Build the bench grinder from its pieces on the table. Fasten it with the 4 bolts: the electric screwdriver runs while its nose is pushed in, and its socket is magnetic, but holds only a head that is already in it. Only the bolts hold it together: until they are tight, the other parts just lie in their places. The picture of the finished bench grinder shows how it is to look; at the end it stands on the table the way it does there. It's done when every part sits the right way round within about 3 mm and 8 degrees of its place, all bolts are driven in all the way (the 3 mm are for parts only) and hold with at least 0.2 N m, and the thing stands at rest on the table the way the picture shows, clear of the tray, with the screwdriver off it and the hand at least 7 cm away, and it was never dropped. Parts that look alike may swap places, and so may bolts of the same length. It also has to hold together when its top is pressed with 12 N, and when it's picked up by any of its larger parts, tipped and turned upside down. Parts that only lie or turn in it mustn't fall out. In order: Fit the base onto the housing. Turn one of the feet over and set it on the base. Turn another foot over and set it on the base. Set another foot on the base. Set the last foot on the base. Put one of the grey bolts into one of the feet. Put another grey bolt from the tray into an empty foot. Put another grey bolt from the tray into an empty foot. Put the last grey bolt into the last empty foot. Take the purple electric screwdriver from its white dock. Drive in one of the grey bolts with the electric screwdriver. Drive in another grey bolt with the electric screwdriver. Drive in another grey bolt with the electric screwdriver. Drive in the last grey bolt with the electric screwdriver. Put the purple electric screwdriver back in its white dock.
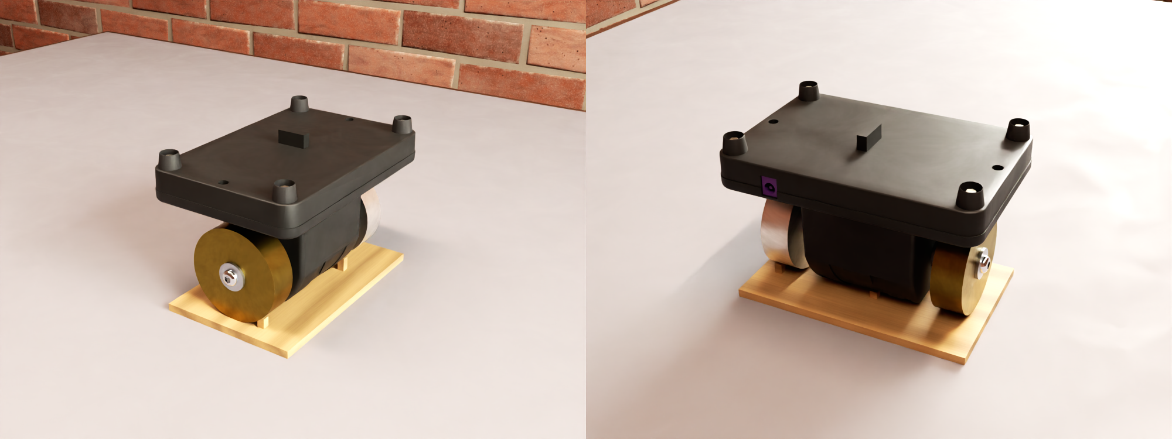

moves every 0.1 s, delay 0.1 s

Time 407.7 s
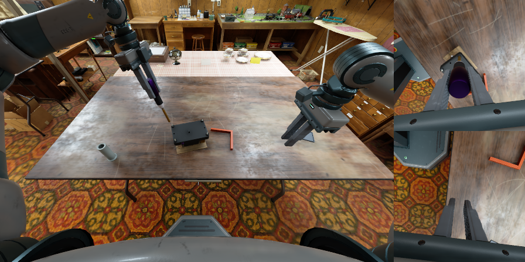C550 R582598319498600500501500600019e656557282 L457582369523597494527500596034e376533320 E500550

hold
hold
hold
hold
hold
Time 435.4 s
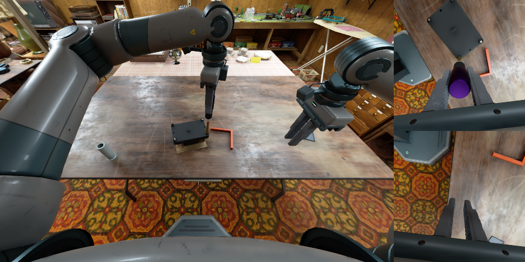C550 R581598318499600499500501600019e654558284 L511589351500600501526499597034e427535339 E500550

hold
hold
hold
hold
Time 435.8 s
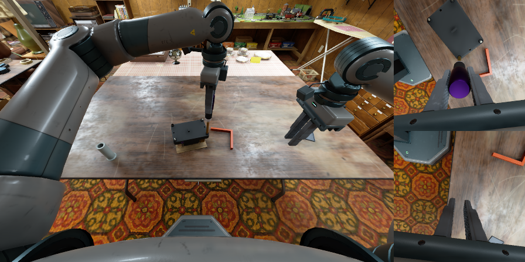C550 R581598318499600499500501600019e654558284 L511589351500600501526499597034e427535339 E500550

L498504498
hold
hold
hold
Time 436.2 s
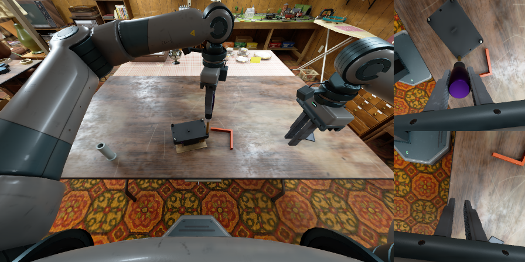C550 R581598318499600499500501600019e654558284 L511589351500600501526499597034e427535339 E500550

hold
hold
L498504499
hold
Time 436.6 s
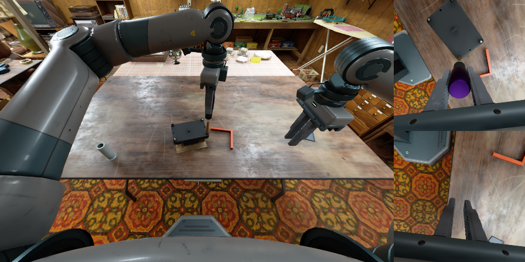C550 R581598318499600499500501600019e654558284 L511589351500600501526499597034e427535339 E500550

hold
hold
hold
hold
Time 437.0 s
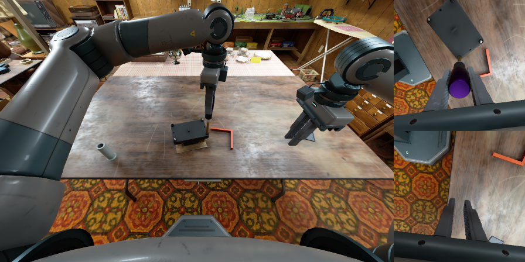C550 R581598318499600499500501600019e654558284 L511589351500600501526499597034e427535339 E500550

L498504498
hold
hold
hold
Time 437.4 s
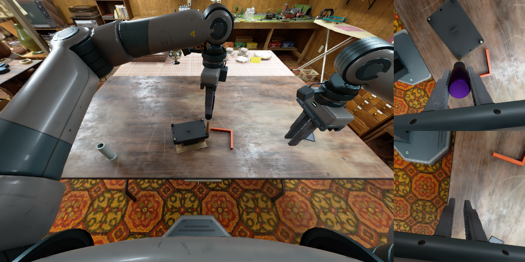C550 R581598318499600499500501600019e654558284 L511590351500600501525499597034e427535339 E500550

hold
hold
hold
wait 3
Le506522504
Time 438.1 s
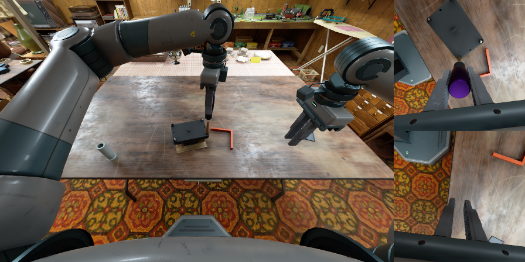C550 R581598318499600499500501600019e654558284 L511590351500600501526499597034e427535339 E500550

hold
L498504499
hold
hold
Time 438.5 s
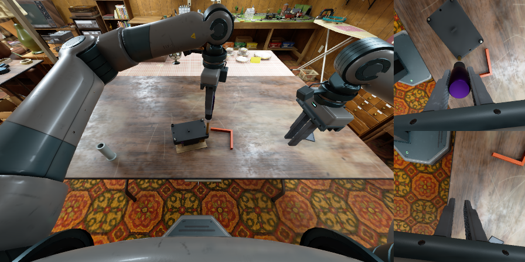C550 R581598318499600499500501600019e654558284 L511590351500600501526499597034e428540340 E500550

hold
hold
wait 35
L498501498
L499498498e501492499
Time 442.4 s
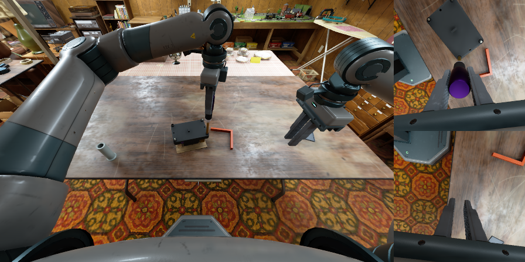C550 R581598318499600499500501600019e654558284 L511590351500600501526499597034e428540340 E500550

L497491499e499482497
L496484502499500499500
L491476508499500498500
L486468516499500496500e487484496
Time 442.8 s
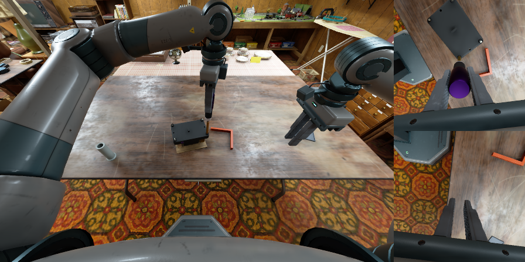C550 R581598318499600499500501600019e654558284 L510587351501600500526500597034e427536339 E500550

L480470525498500494500
L474476534498500491500
L471487540498500490500
L470498542498500489500
